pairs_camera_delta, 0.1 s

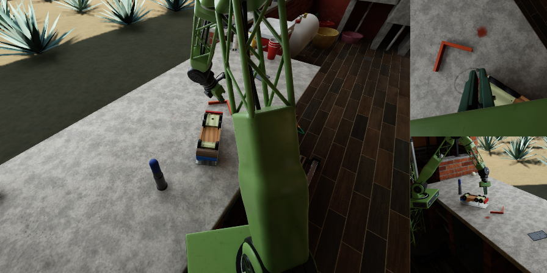R 90 -185 951, 46 40 79, 59 53 -61, 6. Base. Head -8 48. Camera 739, 0 -67 -74

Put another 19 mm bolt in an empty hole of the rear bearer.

position x=-23 y=+32 z=-10 rotation rx=+3.5 ry=+4.6 rz=+9.6 grip=-6 | base forward=+0 left=+0 turn_left=+0.0 | head pan=+0.1 tilt=+0.0
